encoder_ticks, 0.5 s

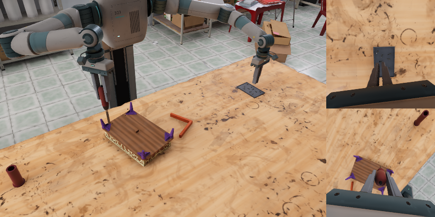R joints 96 59 -83 109 -89 96 -67, 581 -359 1051, 11 -1 -99, -89 -45 -9, 36. L joints 71 61 -80 69 -95 80 14, 631 588 825, 0 -2 -100, 13 -99 2, 9. Torso joints 705. Base. Camera 1458 -644 1684, -66 44 -62, 55 83 0
3135,2724,1102,3294,1036,3142,1286,36,2851,2745,1139,2829,962,2955,2212,9,705,0,0,2048

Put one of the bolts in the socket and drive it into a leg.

3127,2558,1108,3333,1015,3134,1273,0,2847,2743,1140,2834,965,2951,2502,9,710,0,0,2048
